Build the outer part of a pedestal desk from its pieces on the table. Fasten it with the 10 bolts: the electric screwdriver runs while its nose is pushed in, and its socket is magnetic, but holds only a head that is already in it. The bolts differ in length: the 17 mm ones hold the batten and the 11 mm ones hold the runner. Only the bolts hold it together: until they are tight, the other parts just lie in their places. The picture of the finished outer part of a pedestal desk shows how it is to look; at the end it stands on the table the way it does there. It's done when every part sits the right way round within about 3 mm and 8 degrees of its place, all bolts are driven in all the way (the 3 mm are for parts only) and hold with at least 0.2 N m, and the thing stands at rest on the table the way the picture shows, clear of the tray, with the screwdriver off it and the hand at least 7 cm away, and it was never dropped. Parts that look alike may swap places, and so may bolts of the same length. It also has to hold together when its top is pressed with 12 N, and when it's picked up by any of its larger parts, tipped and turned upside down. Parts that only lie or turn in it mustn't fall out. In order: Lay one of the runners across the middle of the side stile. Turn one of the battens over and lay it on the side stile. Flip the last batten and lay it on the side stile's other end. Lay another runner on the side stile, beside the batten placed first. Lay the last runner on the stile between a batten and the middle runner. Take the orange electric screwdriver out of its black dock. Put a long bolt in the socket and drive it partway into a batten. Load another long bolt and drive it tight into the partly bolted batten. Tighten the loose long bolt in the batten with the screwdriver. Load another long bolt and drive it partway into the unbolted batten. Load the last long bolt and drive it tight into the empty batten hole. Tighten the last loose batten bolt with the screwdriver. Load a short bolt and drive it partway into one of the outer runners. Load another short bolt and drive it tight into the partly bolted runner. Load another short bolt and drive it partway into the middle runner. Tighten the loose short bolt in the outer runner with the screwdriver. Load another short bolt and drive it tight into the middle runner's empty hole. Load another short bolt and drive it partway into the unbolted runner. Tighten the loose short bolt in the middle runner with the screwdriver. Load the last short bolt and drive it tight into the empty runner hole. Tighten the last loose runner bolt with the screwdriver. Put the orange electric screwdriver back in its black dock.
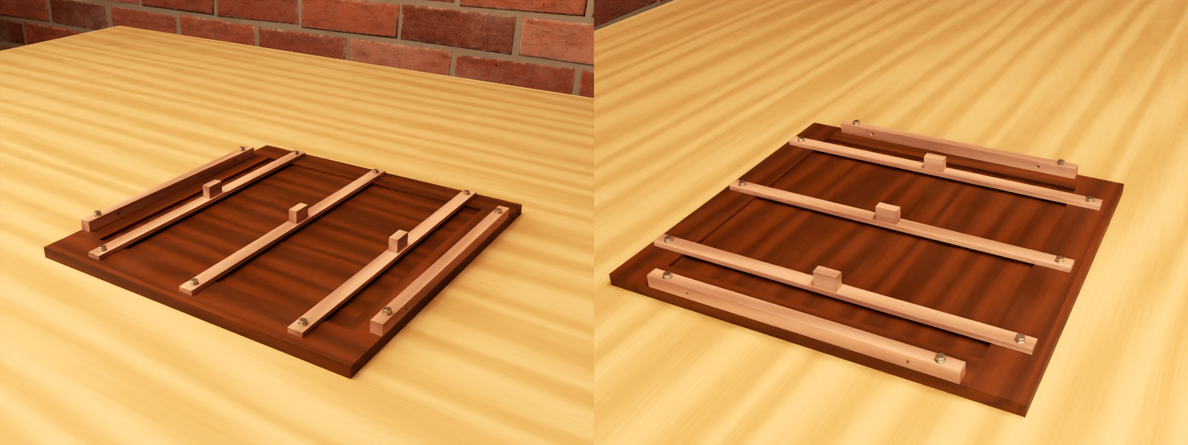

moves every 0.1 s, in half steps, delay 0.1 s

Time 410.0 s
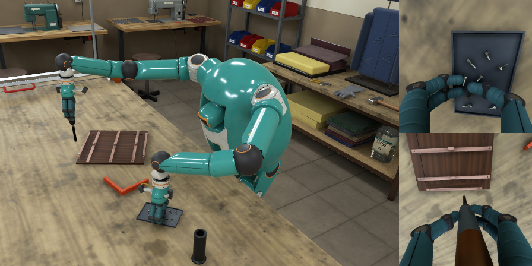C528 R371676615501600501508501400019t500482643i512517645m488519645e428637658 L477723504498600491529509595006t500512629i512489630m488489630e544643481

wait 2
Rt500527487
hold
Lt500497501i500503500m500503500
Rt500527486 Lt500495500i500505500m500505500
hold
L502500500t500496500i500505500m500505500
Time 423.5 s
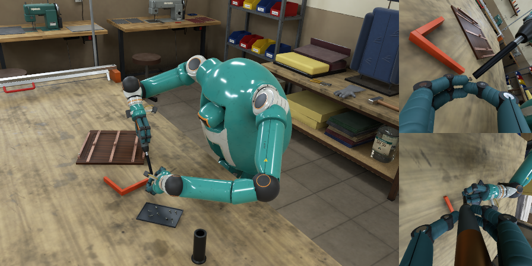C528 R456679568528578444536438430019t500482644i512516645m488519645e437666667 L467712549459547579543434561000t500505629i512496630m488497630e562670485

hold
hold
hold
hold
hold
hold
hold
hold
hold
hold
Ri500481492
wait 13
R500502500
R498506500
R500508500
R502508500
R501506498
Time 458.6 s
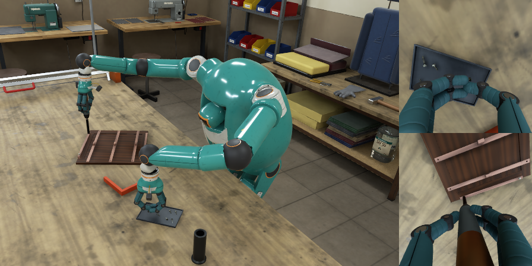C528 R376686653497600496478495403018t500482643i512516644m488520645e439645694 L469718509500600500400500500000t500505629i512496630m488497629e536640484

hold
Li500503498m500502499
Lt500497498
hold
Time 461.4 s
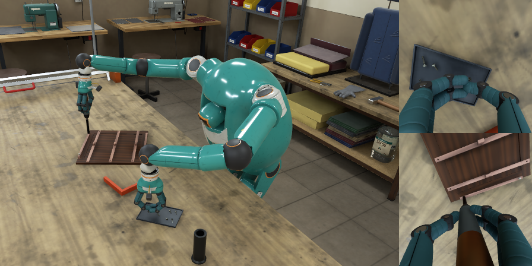C528 R376686653497600496477495403018t500482643i512516644m488520645e439645694 L469718509500600500400500500000t500505629i512496630m488497630e536640484

hold
R500532500t500514494i500490496m500488496
Rt500501500i500499500m500499500
Rt500499500i500501500m500501500
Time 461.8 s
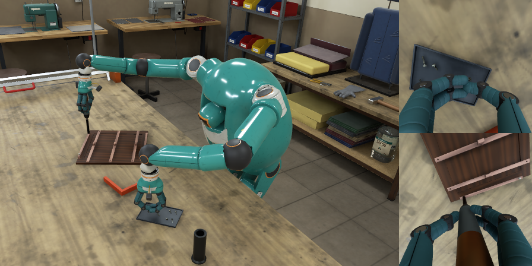C528 R376686653497600496478495403020t500481643i512516644m488520645e439645695 L469718509500600500400500500000t500505629i512496630m488497630e536640484

Rt500498500i500503500m500503500
R498530500t500498500
hold
hold
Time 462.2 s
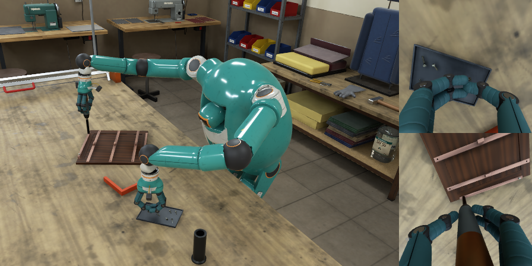C528 R376686653497600495477495403025t500479643i512519644m488523645e439645694 L469718509500600500400500500000t500505629i512496630m488497630e536641484

R496528501
R494528501
R494528501
hold
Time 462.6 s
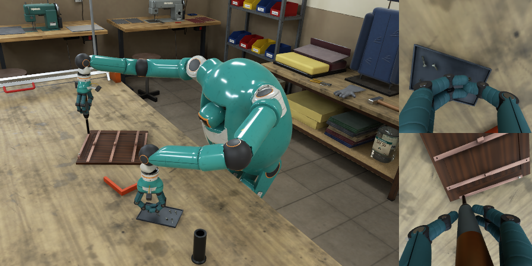C528 R375686653497600495478495403026t500478643i512520644m488523645e439645694 L469718509500600500400500500000t500505629i512496630m488497630e536641484

R497528503m500501501
R497528503t500501500
hold
hold
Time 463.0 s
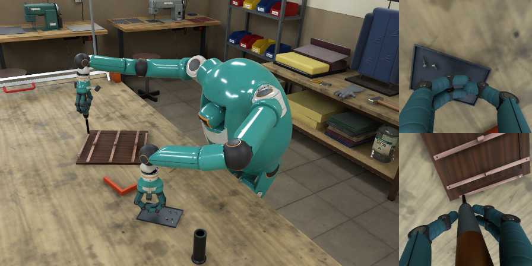C528 R375686653497600495478495403026t500478644i512520644m488524646e439645693 L469718509500600500400500500000t500505629i512496630m488497630e536640484

hold
Rm500500499
Rt500501499
Rm500500499
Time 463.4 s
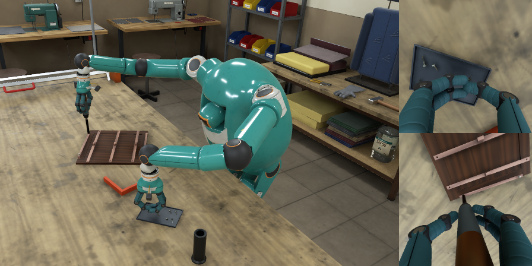C528 R375686653497600495478495403026t500479643i512520644m488524645e439645693 L469718509500600500400500500000t500505629i512496630m488497630e536640484

Ri500499501
hold
hold
Rt500501500i500499500
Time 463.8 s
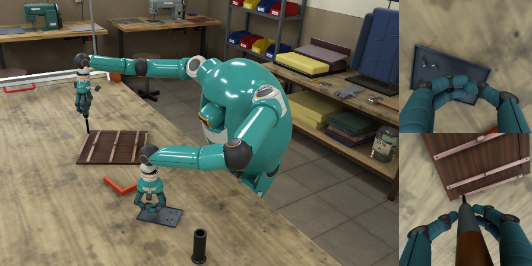C528 R375686653497600495478495403026t500479643i512520645m488524645e439645693 L469718509500600500400500500000t500505629i512496630m488497630e536640484

Rm500500501
Ri500499499
hold
Rm500499500
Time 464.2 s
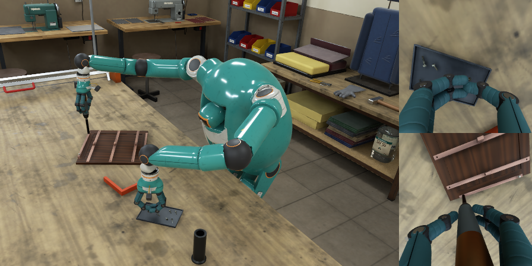C528 R375686653497600495478495403026t500479643i512520645m488524646e439645693 L469718509500600500400500500000t500505629i512496630m488497630e536640484

hold
hold
Rt500498501i500502501
R498528500t500505500i500496500m500494499
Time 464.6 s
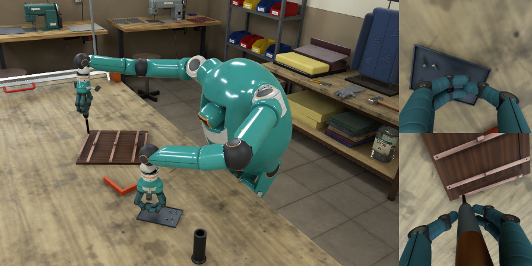C528 R375686653497600495478495403026t500478643i512520645m488523646e439645693 L469718509500600500400500500000t500505629i512496630m488497630e536640484

Rt500513497i500491498m500489497
Rt500515495i500488497m500487497
Rt500515494i500488496m500489496
Rt500524488i500481493m500481493
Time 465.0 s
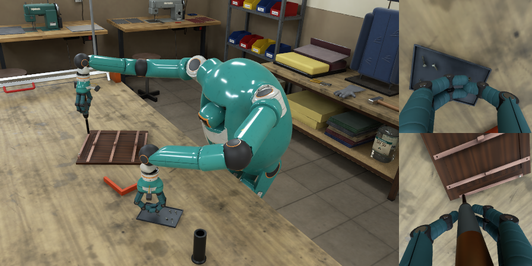C528 R375686653497600496478495403021t500480644i512519645m488519645e438645693 L469718509500600500400500500000t500505629i512496630m488497630e536640484

Rt500526486i500479491m500480491
Rt500529486i500477491m500477491
hold
Rt500528486
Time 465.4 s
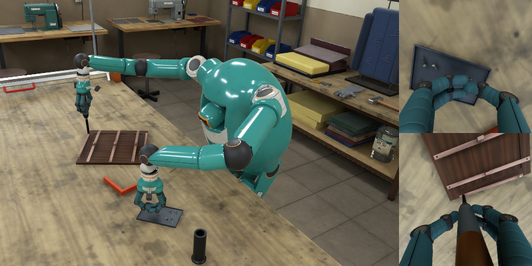C528 R375686653497600496478495403020t500481644i512518645m488518645e438645693 L469718509500600500400500500000t500505629i512496630m488497630e536640484

hold
hold
hold
hold
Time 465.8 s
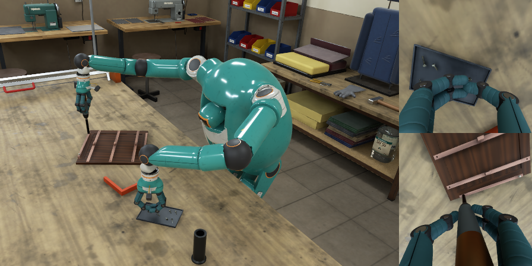C528 R375686653497600496478495403020t500481644i512518645m488518645e438645693 L469718509500600500400500500000t500505629i512496630m488497630e536640484

hold
hold
hold
hold
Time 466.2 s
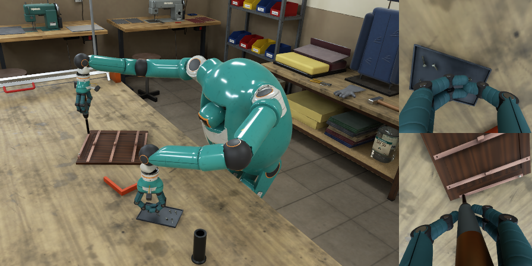C528 R375686653497600496478495403020t500481644i512518645m488518645e438645693 L469718509500600500400500500000t500505629i512496630m488497630e536641484

hold
hold
hold
hold
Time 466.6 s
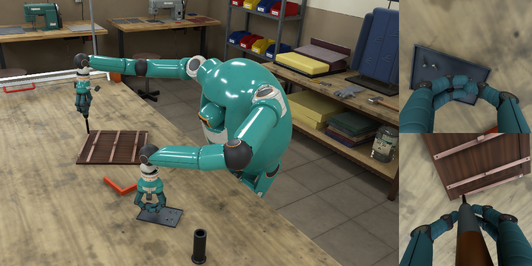C528 R375686653497600496478495403020t500481644i512518645m488518645e438645693 L469718509500600500400500500000t500505629i512496630m488497630e536641484

hold
hold
hold
R500524502
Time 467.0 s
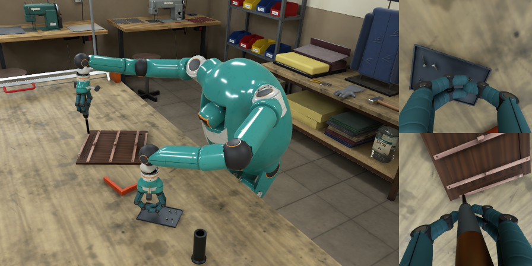C528 R375686653497600496478495403020t500481644i512518645m488518645e438645693 L469718509500600500400500500000t500505629i512496630m488497630e536641484

R500514502
R501506506498500499500
R500504518487500499500
R501508531477500500500i500477490
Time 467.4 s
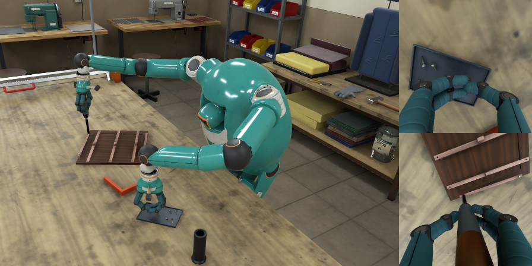C528 R375685654497600493478493403020t500481644i512518645m488519646e439645694 L468718509500600500400500500000t500505629i512496630m488497630e536641484

R503512538471500501500m500477490
R504514542469500501500
R502516543467500500500
R502518541469500500500
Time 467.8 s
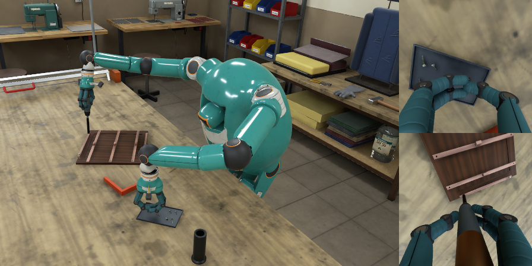C528 R375686661496596472478472407020t500481644i512518645m488519646e445646703 L468718509500600500400500500000t500505629i512496630m488497630e536640484

R502518532475500500500
R502514524484500500500
R500504516492500500500
R500494510
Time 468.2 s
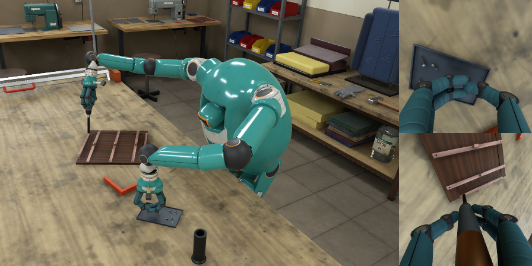C528 R375688667496589456478456413020t500482644i512518646m488519646e449648709 L468718510500600500400500500000t500505629i512496630m488497630e536640484

R501484504
R502474493504498499500t500528485
R501468473506496500500
R500468449511494501500
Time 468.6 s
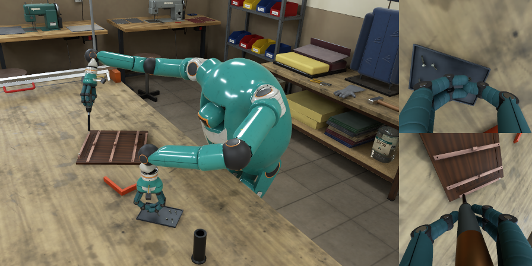C528 R375683666496590457479458412020t500481644i512518645m488519646e448646708 L468718510500600500400500500000t500505629i512496630m488497630e536640484

R497478422515490500500
R497488404517488502500
R500492395517488502500
R504492394517486502500
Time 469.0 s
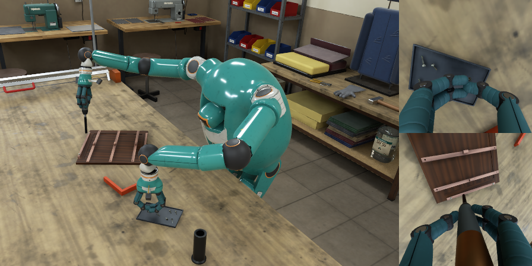C528 R375680649498594467486467407020t500481644i512518645m488519646e443645700 L468718509500600500400500500000t500505629i512496630m488497630e536640484

R504494394517486504500
R504494394517486504500
R504492392517486504500
R504492394517488504500
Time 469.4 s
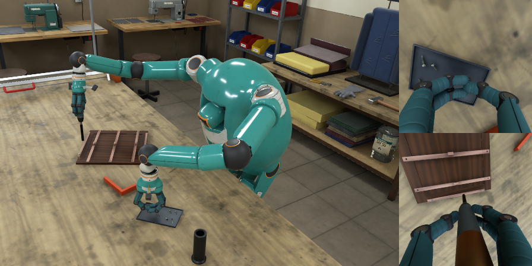C528 R376678623499598482498482402020t500481644i512518645m488519646e433645678 L468718510500600500400500500000t500505629i512496630m488497630e536640484

R504492402518488506500
R504492417516488504500
R503494439509492504500
R503498462505496503500
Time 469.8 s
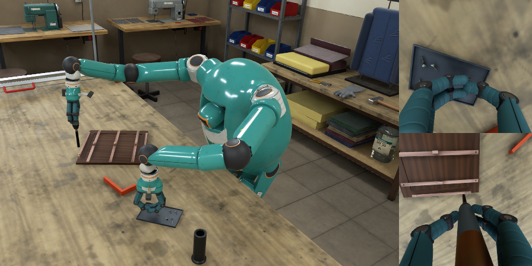C528 R377677606497600492506492400020t500481644i512518645m488519646e429643663 L468718509500600500400500500000t500505629i512496630m488497630e536640484

R502500483502498501500
hold
hold
R500500500
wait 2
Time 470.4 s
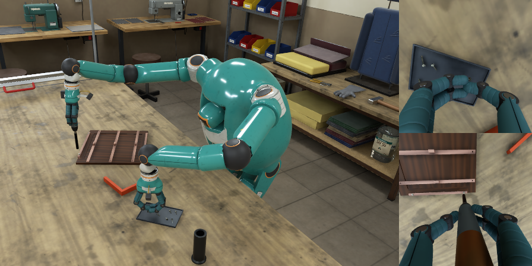C528 R377677603496600494508494400020t500481644i512518645m488519646e429642658 L468718510500600500400500500000t500505629i512496630m488497630e536640484

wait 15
R502504500
R508514498
R508520498
R504518499
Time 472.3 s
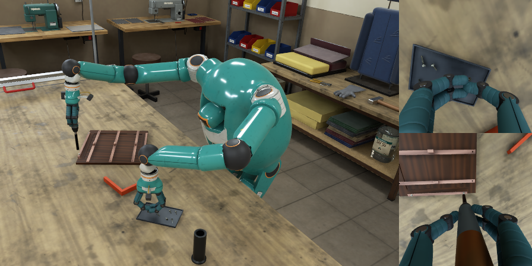C528 R378680603496600494508494400020t500481644i512518645m488519646e429644658 L468718510500600500400500500000t500505629i512496630m488497630e536641484

R502512500
hold
R500500500
hold
